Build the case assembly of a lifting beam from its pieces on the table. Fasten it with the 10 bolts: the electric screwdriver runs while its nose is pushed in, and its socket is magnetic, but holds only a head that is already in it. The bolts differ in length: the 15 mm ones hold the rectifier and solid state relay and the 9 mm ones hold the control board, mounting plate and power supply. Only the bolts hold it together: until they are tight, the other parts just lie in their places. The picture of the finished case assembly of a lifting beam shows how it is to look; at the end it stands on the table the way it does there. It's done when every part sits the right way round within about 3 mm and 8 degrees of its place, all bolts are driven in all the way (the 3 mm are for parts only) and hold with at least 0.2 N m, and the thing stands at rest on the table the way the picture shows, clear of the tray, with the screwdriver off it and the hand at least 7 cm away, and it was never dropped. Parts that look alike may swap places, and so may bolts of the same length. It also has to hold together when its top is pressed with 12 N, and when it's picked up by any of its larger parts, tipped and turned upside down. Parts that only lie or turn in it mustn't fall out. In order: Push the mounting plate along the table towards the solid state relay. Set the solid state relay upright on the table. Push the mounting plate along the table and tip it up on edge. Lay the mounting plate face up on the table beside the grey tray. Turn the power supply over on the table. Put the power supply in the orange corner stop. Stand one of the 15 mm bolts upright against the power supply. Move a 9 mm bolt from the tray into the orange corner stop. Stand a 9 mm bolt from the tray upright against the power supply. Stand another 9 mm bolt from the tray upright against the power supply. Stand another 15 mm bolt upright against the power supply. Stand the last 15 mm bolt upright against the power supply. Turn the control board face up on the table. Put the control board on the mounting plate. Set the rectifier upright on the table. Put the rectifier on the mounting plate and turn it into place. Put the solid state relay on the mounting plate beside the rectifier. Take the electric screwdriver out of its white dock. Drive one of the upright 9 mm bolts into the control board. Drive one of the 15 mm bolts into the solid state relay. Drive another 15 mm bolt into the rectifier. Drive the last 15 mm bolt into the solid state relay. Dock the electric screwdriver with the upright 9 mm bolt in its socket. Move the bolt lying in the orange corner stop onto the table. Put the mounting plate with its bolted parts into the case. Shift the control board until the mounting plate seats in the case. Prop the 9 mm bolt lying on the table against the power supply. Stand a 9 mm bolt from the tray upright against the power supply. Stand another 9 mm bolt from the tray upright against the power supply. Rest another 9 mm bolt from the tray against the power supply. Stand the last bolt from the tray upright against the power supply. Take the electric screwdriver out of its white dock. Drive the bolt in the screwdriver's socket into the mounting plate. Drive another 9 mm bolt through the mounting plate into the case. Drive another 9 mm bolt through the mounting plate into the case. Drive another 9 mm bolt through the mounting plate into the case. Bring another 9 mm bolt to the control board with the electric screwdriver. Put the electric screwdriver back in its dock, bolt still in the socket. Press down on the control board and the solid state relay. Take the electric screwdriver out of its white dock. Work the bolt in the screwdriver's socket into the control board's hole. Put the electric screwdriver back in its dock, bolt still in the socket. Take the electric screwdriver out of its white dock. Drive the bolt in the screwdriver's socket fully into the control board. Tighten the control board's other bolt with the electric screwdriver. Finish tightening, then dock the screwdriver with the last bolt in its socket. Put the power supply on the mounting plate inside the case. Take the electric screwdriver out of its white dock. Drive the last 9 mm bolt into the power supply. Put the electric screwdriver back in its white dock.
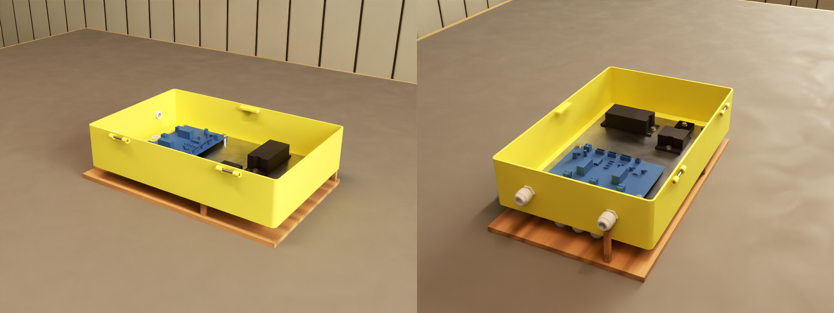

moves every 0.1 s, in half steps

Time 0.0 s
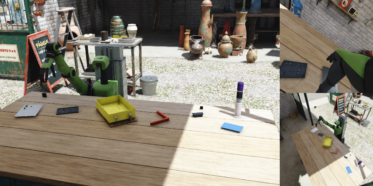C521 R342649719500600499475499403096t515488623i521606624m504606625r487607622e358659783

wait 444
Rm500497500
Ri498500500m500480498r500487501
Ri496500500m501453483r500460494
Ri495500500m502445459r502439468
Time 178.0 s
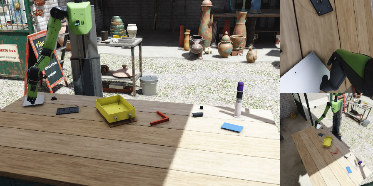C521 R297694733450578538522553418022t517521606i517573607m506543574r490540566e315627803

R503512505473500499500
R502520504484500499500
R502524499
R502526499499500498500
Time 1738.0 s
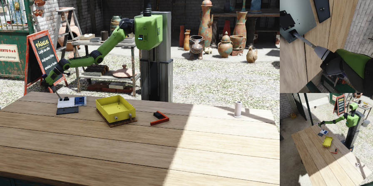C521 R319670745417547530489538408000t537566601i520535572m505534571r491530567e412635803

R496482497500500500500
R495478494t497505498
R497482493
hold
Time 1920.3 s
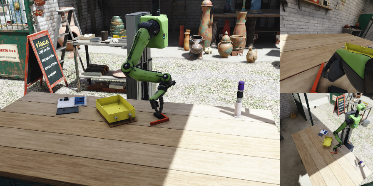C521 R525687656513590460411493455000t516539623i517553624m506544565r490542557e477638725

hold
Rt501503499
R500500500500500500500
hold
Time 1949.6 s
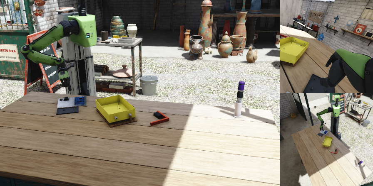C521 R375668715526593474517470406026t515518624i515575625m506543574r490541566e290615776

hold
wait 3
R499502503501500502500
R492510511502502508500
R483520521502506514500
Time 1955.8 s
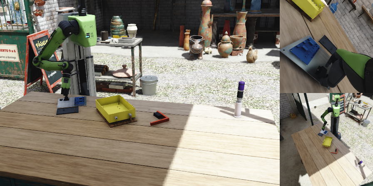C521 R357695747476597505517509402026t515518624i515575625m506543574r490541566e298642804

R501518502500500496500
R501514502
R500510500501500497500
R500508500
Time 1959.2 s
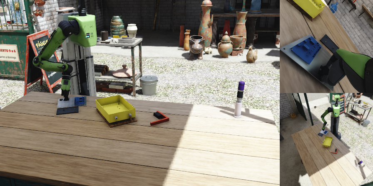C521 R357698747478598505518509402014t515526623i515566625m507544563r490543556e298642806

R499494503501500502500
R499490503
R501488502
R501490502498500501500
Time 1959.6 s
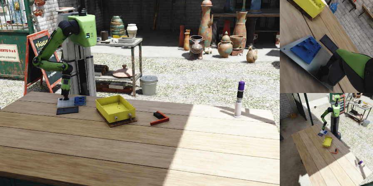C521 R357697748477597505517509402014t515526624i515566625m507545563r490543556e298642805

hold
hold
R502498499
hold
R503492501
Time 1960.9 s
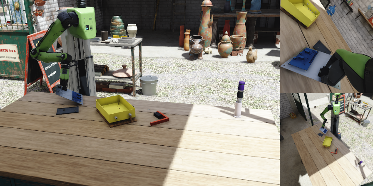C521 R357676748477597504517508402014t514526624i515566625m507545563r490543556e297625804

R500450500e507434510
R501464497e507446510
Re507464510
R502492499
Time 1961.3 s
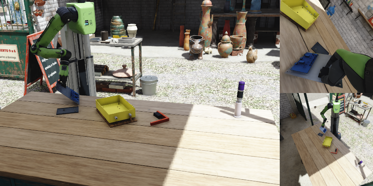C521 R357670748477597506517510402015t515526624i515566625m507545563r490543556e298617805

hold
hold
hold
hold
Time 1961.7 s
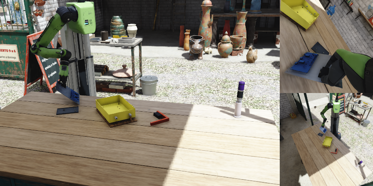C521 R357670748477597506517510402015t515526624i515566625m507545563r490543556e299616805

hold
R501488502
R500476500e497476499
R500460500t506538483e497458499
R502446499e498444501
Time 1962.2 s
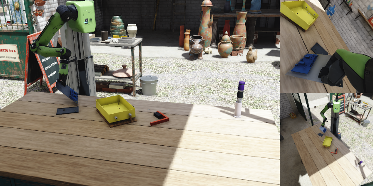C521 R357666748477597505517510402014t515526624i515566625m507545563r490543556e298612805

R501438502e497438499
R502428499e497430499
R500426500e500426500
R500432500e503424505
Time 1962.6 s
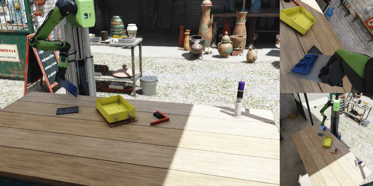C521 R357653748477597504517508402014t515526624i515566625m507545563r490543556e298601804

R500440500e504428509
R501452497e507436510
R501466497e507450510
Re504468509
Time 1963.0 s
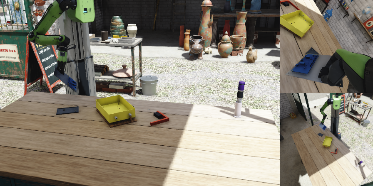C521 R357644748477597505517509402014t515526624i515566625m507545563r490543556e298592804

hold
R500496500499500498500
hold
R501494502
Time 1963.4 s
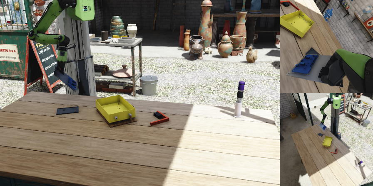C521 R357644747477597505517509402014t515526624i515566625m507545563r490543556e298590805

Ri508461481
hold
hold
Rt506536484i508460480
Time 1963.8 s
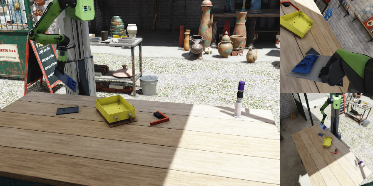C521 R357644748477597505517509402014t515527623i515567626m507545563r490543556e298590805

hold
hold
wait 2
Rt504536484
hold
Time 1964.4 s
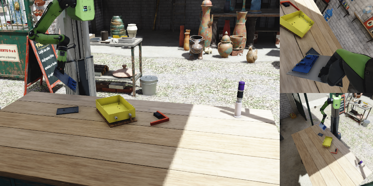C521 R357644748477597505517509402014t516527623i515567626m507545563r490543556e298590805

hold
hold
hold
hold
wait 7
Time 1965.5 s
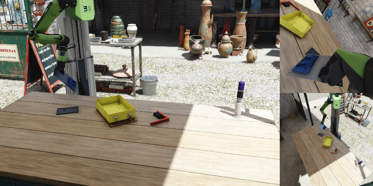C521 R357644748477597505517509402014t516527623i515567626m507545563r490543556e298590805

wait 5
Rt504536484
hold
hold
hold
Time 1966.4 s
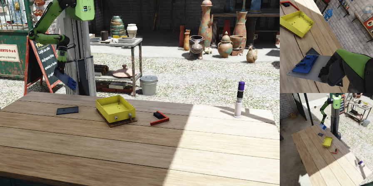C521 R357644748477597505517509402014t516527623i515567626m507545563r490543556e298590805

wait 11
Ri508459479
hold
hold
hold
hold
hold
hold
hold
Rt504536484
hold
hold
hold
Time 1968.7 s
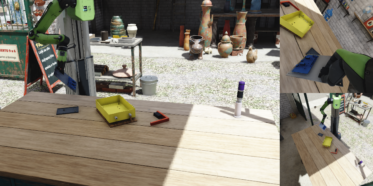C521 R357644748477597505517509402014t515527623i515567626m507545563r490543556e298590805

hold
hold
hold
hold
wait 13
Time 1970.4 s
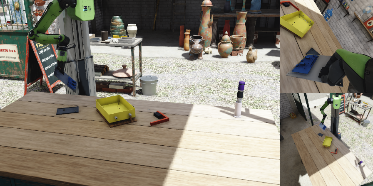C521 R357644748477597505517509402014t515527623i515567626m507545563r490543556e298590805

hold
hold
hold
hold
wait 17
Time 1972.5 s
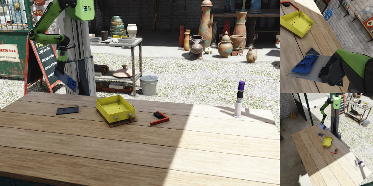C521 R357644748477597505517509402014t515527623i515567626m507545563r490543556e298590805

hold
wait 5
R502496499 B500500505
R510494498499496498500 B500500516
R526494494499492498500 B500500531
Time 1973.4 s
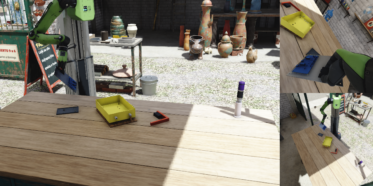C521 R359644747477597505520509402014t515527623i515567626m507545563r490543556e300590804

R541494494499490498500 B500500545
R550494494502488499500 B500500557
R549492497502486499500 B500500566
R540494501501488497500 B500500573
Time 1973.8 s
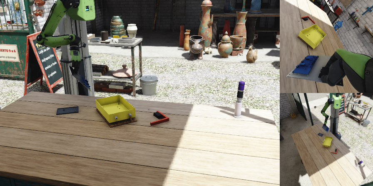C521 R386643746477597501542511410014t515527623i515567626m507545563r490543556e318597796

R530494503499490498500 B500500577
R521494503499494498500 B500500578
R512494503 B500500576
R502496504 B500500571
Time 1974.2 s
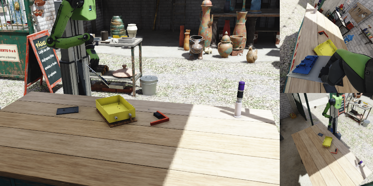C521 R415643753478598495565511424014t515527623i515567626m507545563r490543556e337600787

R491496500499502498500 B500500564
R480496496497506499500 B500500553
R472496491497508499500 B500500541
R465498486497510499500 B500500526
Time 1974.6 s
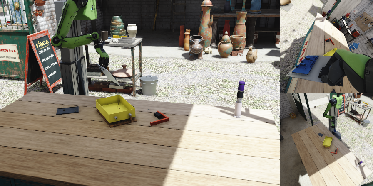C521 R429643760479597492574510433014t515527623i515567626m507545563r490543556e347598780

R458498482497512499500 B501500512
R456498481497514499500 B507500502
R462498485497512499500 B519500499
R478498491497508499500 B534500499
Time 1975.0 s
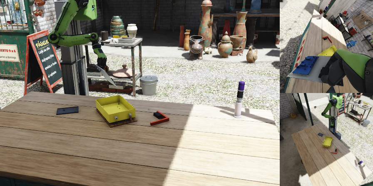C521 R425643756479597492569509428014t515527623i515567626m507545563r490543556e345591773

R497498495 B547500500
R507498497 B557500500
Rt505536484 B562500500
B562500500
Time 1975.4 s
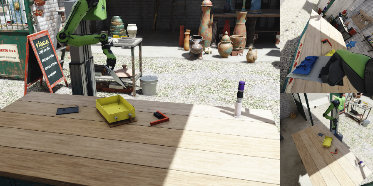C521 R446644749478597492568509427014t515527623i515567626m507545563r490543556e364589766

B559500500
B552500500
B541500500
B527500500
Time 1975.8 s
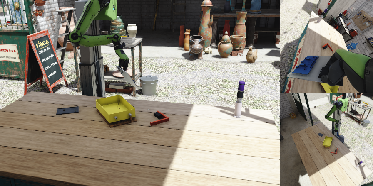C521 R467644743478597492568509427014t515527623i515567626m507545563r490543556e385590760

B512500499
R485494501499502498500 B502500489
R471494496498506496500 B498500475
R463496491496510497500 B499500465
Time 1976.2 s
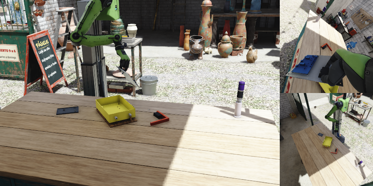C521 R464644741478597493564509424014t515527623i515567626m507545563r490543556e384588759

R471496490497508499500 B500500471
R496496497500502500500 B500500486
R527496505500494500500
R536494512500492500500
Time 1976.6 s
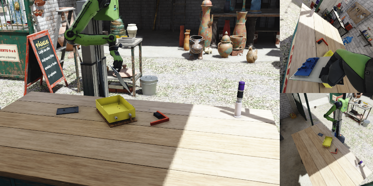C521 R456644738477597494559509420014t515527623i515567626m507545563r490543556e378586760

R527492510499494498500
R513494505499496498500
hold
R499496498
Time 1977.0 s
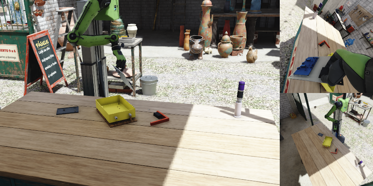C521 R460644740478597494562509422014t515527623i515567626m507545563r490543556e381590763

hold
hold
hold
hold
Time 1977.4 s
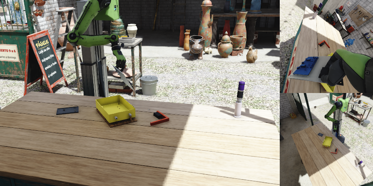C521 R460644739478597494562509422014t515527623i515567626m507545563r490543556e381589762

hold
hold
R501502502
R501514502e500518500
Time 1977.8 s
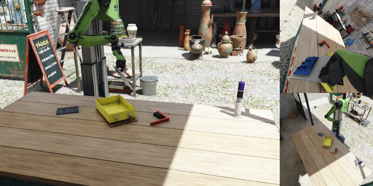C521 R460644739478597494562509422014t515527623i515567626m507545563r490543556e381590763

R501524502e499530498
R500524500
R500512500e499516498
hold
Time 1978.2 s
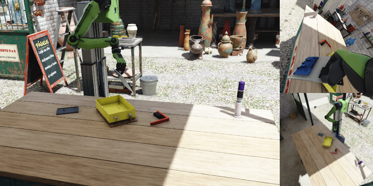C521 R460649739478597494562509422014t515527623i515567626m507545563r490543556e381595763

hold
hold
hold
hold
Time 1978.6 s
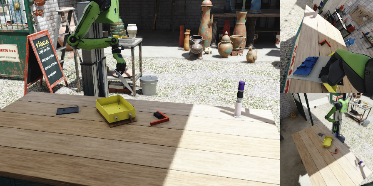C521 R460649739478597494562509422014t515527623i515567626m507545563r490543556e381595762

hold
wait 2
R502496499
R503494488497508499500
R504492471496516497500
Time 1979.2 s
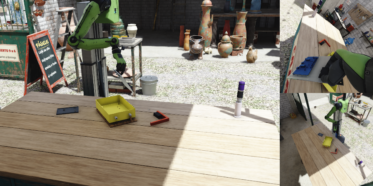C521 R460649738478597494559509420014t515527623i515567626m507545563r490543556e382595762

R507492459494522496500
R507492455494524496500
R509490454494526496500
R506488453493526499500
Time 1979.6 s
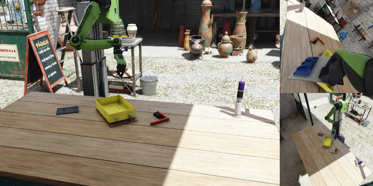C521 R462648729478598495544505410014t515527623i515567626m507545563r490543556e386596758

R506488453493526499500
R505490454494526496500
R505490455494526496500t505536484
R504488456494526496500
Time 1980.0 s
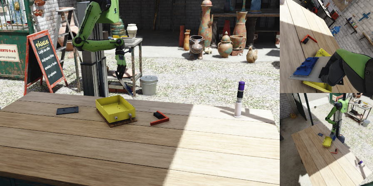C521 R464648719479598495526501404014t515527623i515567626m507545563r490543556e392597755

R504488456494526496500
R502490457494526496500
R503490459494526496500
R503490459494526496500
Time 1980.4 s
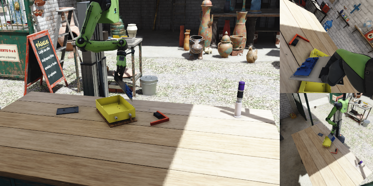C521 R465647711480598496508498400014t515527623i515567626m507545563r490543556e398597752

R502488462494526496500
R500488462496526495500
R501490464496526495500
R501494464496526495500
